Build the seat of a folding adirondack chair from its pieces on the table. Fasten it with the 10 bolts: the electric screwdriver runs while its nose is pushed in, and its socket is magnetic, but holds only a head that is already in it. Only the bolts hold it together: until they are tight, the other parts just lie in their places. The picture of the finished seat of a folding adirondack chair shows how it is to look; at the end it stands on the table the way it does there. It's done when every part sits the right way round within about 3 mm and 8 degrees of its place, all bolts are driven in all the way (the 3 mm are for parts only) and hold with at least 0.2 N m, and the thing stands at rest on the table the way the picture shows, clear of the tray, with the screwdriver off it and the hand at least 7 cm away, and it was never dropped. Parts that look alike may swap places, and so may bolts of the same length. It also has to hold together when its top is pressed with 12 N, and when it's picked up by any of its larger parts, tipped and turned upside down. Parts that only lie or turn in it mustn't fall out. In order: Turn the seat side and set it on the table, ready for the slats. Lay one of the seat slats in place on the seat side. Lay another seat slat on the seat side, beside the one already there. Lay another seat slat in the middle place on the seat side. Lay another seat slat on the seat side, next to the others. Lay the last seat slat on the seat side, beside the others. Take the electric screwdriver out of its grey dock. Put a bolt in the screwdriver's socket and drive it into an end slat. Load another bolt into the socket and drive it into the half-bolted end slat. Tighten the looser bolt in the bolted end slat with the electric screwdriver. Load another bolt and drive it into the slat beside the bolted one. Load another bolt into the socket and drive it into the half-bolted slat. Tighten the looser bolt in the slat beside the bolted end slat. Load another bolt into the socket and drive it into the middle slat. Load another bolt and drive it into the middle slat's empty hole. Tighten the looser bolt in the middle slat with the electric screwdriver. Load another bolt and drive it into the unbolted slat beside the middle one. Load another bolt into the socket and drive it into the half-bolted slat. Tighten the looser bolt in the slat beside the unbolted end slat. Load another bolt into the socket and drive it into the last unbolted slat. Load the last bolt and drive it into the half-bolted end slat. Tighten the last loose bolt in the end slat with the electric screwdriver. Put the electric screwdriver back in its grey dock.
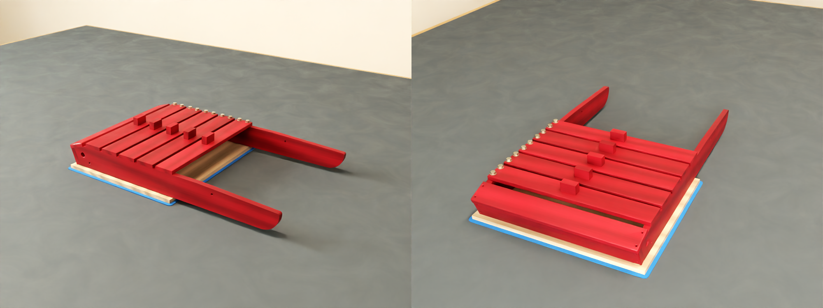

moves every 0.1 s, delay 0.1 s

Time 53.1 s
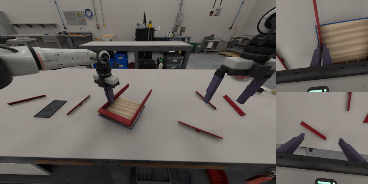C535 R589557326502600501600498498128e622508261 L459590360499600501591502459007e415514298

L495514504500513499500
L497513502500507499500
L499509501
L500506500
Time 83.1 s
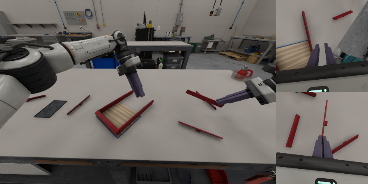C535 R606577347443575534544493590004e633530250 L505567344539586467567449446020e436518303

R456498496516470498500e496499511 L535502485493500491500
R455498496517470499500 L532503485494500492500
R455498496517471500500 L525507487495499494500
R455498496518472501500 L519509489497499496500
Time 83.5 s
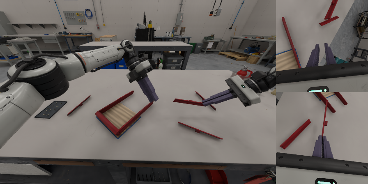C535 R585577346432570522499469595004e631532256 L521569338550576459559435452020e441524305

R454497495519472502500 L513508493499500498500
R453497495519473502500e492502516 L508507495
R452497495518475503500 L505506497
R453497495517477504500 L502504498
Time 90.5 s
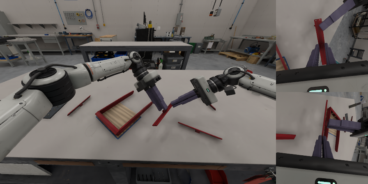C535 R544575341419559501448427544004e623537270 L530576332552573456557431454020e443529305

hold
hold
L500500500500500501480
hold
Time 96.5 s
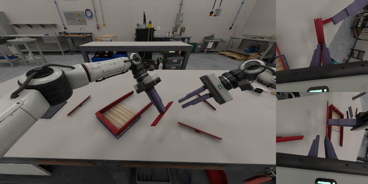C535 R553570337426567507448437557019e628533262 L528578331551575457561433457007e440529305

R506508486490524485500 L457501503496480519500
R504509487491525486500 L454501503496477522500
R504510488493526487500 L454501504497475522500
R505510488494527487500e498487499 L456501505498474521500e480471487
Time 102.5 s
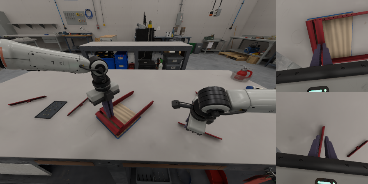C535 R562595326519590539542457580019e617520274 L461593336500600498564502577007e407503290

R502509503 L500503500
R501507503 L500502500
R501505502
hold
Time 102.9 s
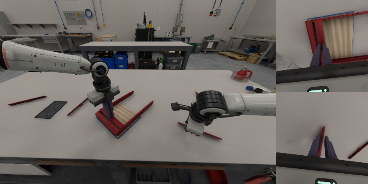C535 R563599327519590538542457580019e617522274 L461594336500600498564502577007e407504291

hold
R500499500500500500481
hold
R500500500
hold
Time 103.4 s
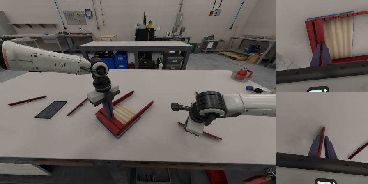C535 R563599328519590538542457580019e617523274 L461594336500600498564502576007e407504291

hold
R500502499500500500500
hold
hold
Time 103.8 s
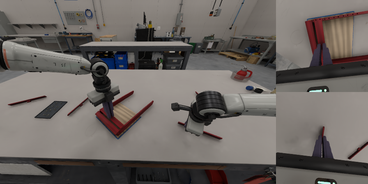C535 R564599328519590539542456580004e617523274 L461594336500600498564502576007e407504291

hold
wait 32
L500501500499500500514
L500501500499500500510
hold
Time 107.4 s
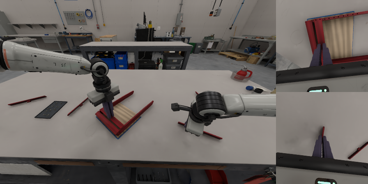C535 R564599328519590539542456580004e617523274 L461594336500600498564502576007e407504291

hold
R500499499 L501497500
R499493499500501501500 L501491501500501499500
R499482501502502502500 L502483502501504498500
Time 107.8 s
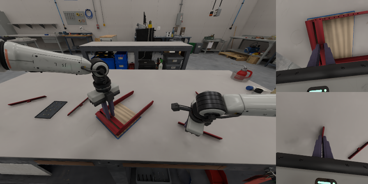C535 R563599327519590539542457580004e618523274 L462594336500600497564503576017e408504291

R497468503504505505500 L505475504500509496500
R493458504507510509500 L509470505500516493500
R489453506509514514500e506486486 L513470507501524489500
R486450509511517518500 L515473508502529487500
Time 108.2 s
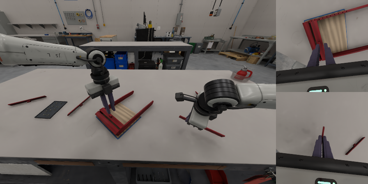C535 R562586328515589543552456573004e620519270 L464584338506600497575498566017e405503289

R483449511512519521500 L516476508504531486500
R481450512512519522500 L517479508506531486500
R479451513511519524500 L517480509507531486500
R476452515510519527500e500491495 L518480510508531485500
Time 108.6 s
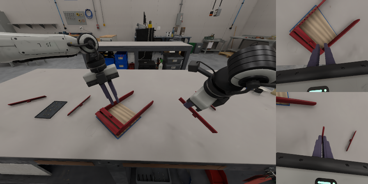C535 R556564332502583556582466547004e622515265 L471573342525597496594477526017e402507289

R474455516509518528500 L518481510510530485500
R470460518508517528500 L518481510512529485503
R465469522507517529500 L520482510513528484500
R461483524506515530500 L522483511515528484500
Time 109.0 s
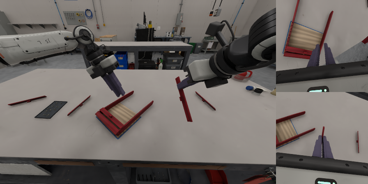C535 R545545338487573568598501518004e621511265 L480564346543590494587457477017e402513292

R459500524504513530500e489508518 L523484511517527484500
R460514523503512530500 L525488509517524485500
R464525521502511528500 L526495507515520487500
R469530517502508524500 L524501504511515490500
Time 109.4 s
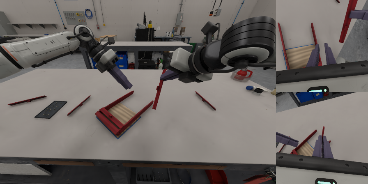C535 R528544348473559576590544498004e615514274 L490556351561579493558450435020e404519295

R476527513501506519500 L519506502507509493500e506507505
R483521509500504513500 L513507500504504496500
R490514505500502507500 L507505499
R495507502501500503500 L503503500
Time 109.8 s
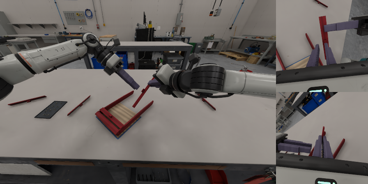C535 R517556354465549580572568490004e611525281 L499558352568573492541453422020e407523297

R498502501 L501501500500500500500
R500501500500500500500
hold
hold
hold
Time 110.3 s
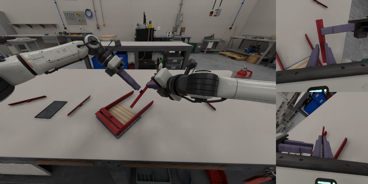C535 R515558354463548580571570490004e611528282 L500559352568573492541454421020e407524298

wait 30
L502502499
L505505497499501500500
L507508497
L508508498
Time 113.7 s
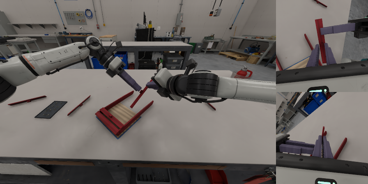C535 R515558354464548580571570490004e611528282 L501560351568573492540453421020e408524298

L508507498
L507506498500500499500
L504504499
hold
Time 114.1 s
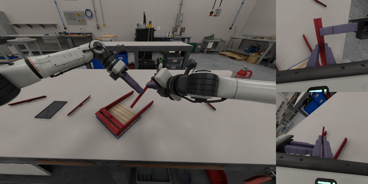C535 R515558354464548580571570490004e611528282 L504563350569572491540452421020e409526299

L500500500500500500480
hold
hold
hold
hold
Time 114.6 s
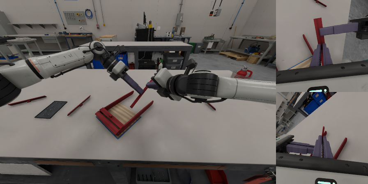C535 R515558354464548580571570490004e611528282 L504564350569572491539452421007e409526299

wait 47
R500500500500500500515
hold
hold
hold
hold
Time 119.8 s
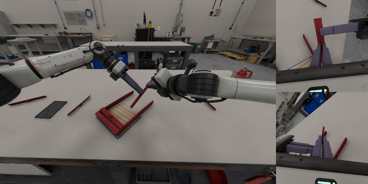C535 R515558354464548580571570490005e611528282 L504564350569572491540452421007e409526299

hold
hold
R503498497
R507495492e507494493
R516494488499500498500
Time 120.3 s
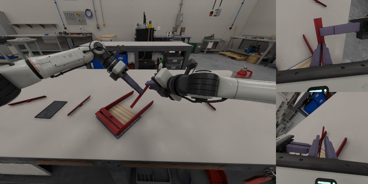C535 R516558354464548580571570490019e611528282 L504564350569572491539452421007e409526299

R527495486498500495500
R538500490496500491500 L499501500501501501500
R546505496494500487500 L496502499
R550511503492499484500e513490479 L489504497504504503500
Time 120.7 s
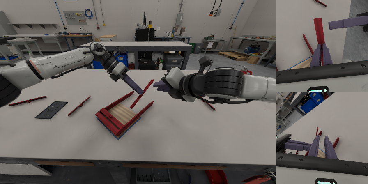C535 R527557349467553579576564488019e619525273 L504565350568572491539453421007e409527299

R551515508490499481500 L482508496508508505500
R551515510489499480500 L478510495512513508500
R551516511488498480500 L475512494514517511500
R552517511487497479500 L475511494515519512500
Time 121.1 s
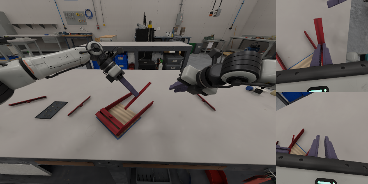C535 R549561352483570570590539483019e623522267 L498568348562578492532466412007e406526297

R551518511486496479500 L476511495515520512500
R550518511486496480500e490492510 L477512495513521513500
R550517510485495481500 L478512495512521513500
R551515510485495481500 L478511495511522513500
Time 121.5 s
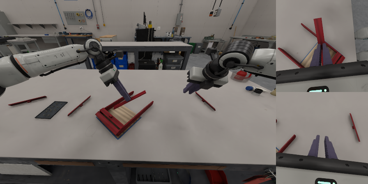C535 R572568357503585553598506483019e620519269 L487573345544590495507491401007e404523296

R551516510484495482500 L478512496510522513500
R551518510483495483500 L479514496509523513500
R550520510484495484500 L480516496508523513500
R547523509485495486500 L481518496506523513500
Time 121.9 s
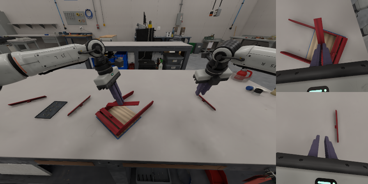C535 R594574363524592531597477494019e614518277 L478578343524597499473505404007e404521295

R544526508485495487500 L483519496504522513500
R537528506487496489500 L486520497503519512500
R528528505490496492500 L490520498503514509500e505500502
R518524504494497495500 L495517499501508505500
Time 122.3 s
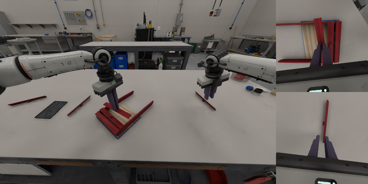C535 R612585367539591512591460508019e604523286 L470587341505600501442504418007e406521296

R511519503497499497500 L499512500500504502500
R505512502 L500508500
R502507501 L500505500
hold
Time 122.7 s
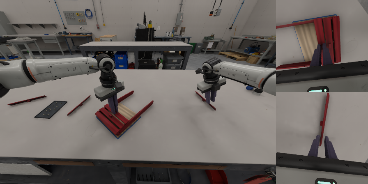C535 R617593368543590507589456513019e600528290 L469592340500600502435502424007e407522297

hold
hold
R500500500
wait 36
R501502500 L499501500
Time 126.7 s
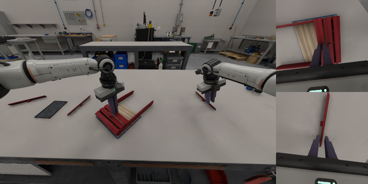C535 R618594368543590507589456513019e600528290 L469593340500600502436502423007e407522297

R503506499 L499502500
R504509499 L499503500
R504510500 L499503500
R503509500 L499503500
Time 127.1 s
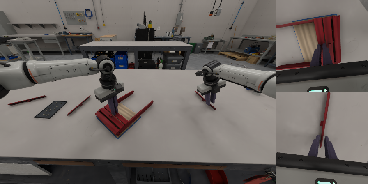C535 R619596368543590507589456513019e601529290 L468594340500600502436502423007e406522297

R502507500 L500502500
R502505501
hold
hold
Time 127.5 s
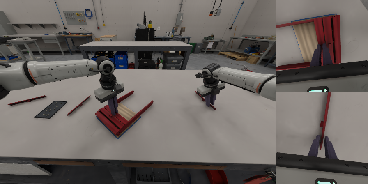C535 R620599368543590507589456513019e601531290 L468594340500600502436502423007e406523297

R500500500500500500481
hold
hold
hold
hold
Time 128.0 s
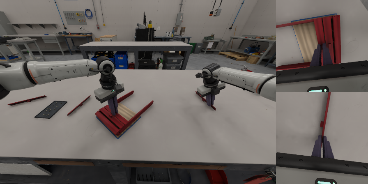C535 R620599368543590508589456513004e601531290 L468594340500600502436502423007e406523297

hold
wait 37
L500500501500500500515
L500500501500500500510
hold
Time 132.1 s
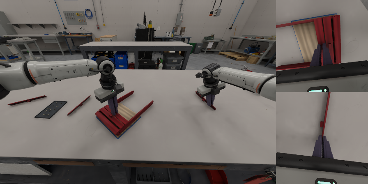C535 R620599368544590508589456513004e601531290 L468594341500600502436502423007e407523297

hold
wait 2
R499498499e500495500 L501497500
R499493499 L502491500500499500500
R497483499502500502500 L507481501499495498500
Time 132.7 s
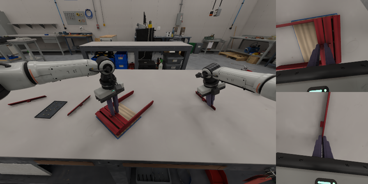C535 R620599368543590507589456513004e601530290 L468594341500600502436502423017e407523297

R492473498503501504500 L514473503498490494500
R484467496505503507500 L524469505497484490500
R474468493508504510500 L533470508495477487500
R466472490509504513500 L540474509492473485500
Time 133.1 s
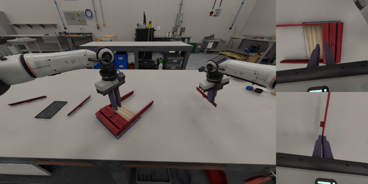C535 R616588367538592511592461509004e605525286 L475583342509600500448504415017e409520297

R461479487509505515500 L542478509490471484500
R457484486509505516500 L542480509488471484500
R455487485509505517500 L541481509486472484500
R454489485509505518500 L540483510485473484500
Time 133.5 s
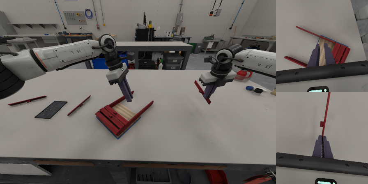C535 R600578361519595523598481498004e615521277 L493572347533594494490497401017e416520300

R453490485509506518500e516501480 L539484509483474485500
R452490485508506518500 L540483509481475485503
R451491484507505519500 L541483509479476486500e518507505
R451491484507504519500 L542485509477477486500
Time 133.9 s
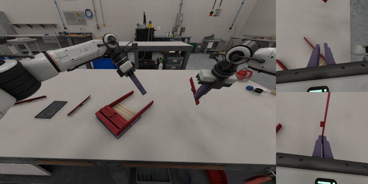C535 R580574354497593536599508488004e622521268 L510564351557581488526469408017e423524303

R453491484506504519500 L544487508477479487500
R454491485505504518500 L543490507478482488500
R456491486504503516500 L541495504481485490500
R461491487503502513500 L533501502486489492500
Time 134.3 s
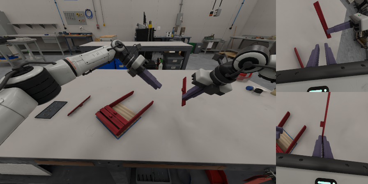C535 R560570346475585546592536484004e626524262 L529559355576563484541434437020e433529305

R469493489502501510500 L523505500492494496500
R478495492502501507500 L515505499497498498500
R488498495501500504500 L508503499
R495499498 L503502499
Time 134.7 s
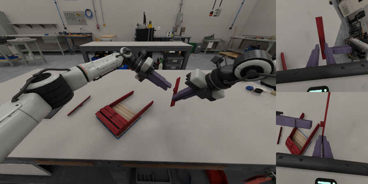C535 R546568341463579550585550483004e627526262 L540560356582555483542423452020e439533306

R498500499 L501501500
hold
hold
hold
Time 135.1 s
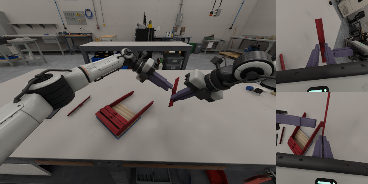C535 R545568340462578550584551483004e627526262 L541561355582555483542423452020e440533306

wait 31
L503501499
L507503499
L509505498500500499500
L509505498
